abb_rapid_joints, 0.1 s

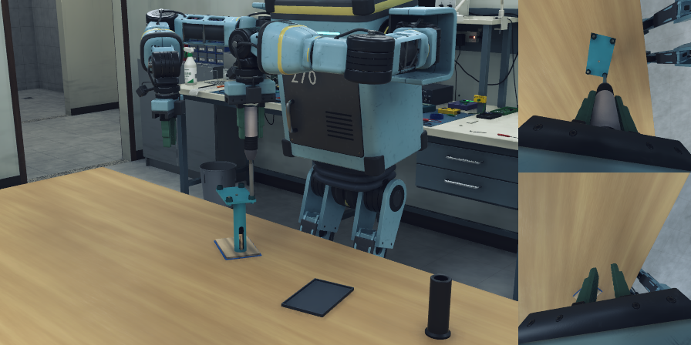R joints 110 62 -113 122 87 -76 -60, 365 -289 232, 0 0 -100, -87 -50 0, 24. L joints 99 21 -87 109 91 -94 148, 375 42 305, 0 1 -100, -87 49 0, 32. Torso joints 511. Base. Camera 1469 1200 650, -67 -69 -27, -72 70 -1
T_ROB_R: MoveAbsJ [109.9,61.6,-113.0,122.4,87.0,-76.0,-60.1], vmax, fine, tool0;
T_ROB_R: g_MoveTo 24.0;
T_ROB_L: MoveAbsJ [99.0,21.4,-86.5,109.0,90.6,-93.7,147.9], vmax, fine, tool0;
T_ROB_L: g_MoveTo 32.0;
Set_torso [511.2];
Set_base [0.0,0.0,0.0];

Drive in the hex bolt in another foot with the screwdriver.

T_ROB_R: MoveAbsJ [110.0,61.6,-113.0,122.3,87.0,-76.0,-60.1], vmax, fine, tool0;
T_ROB_L: MoveAbsJ [98.8,21.3,-86.8,108.9,90.3,-93.6,147.8], vmax, fine, tool0;
T_ROB_L: g_MoveTo 0.0;
Set_base [-0.1,0.1,0.0];
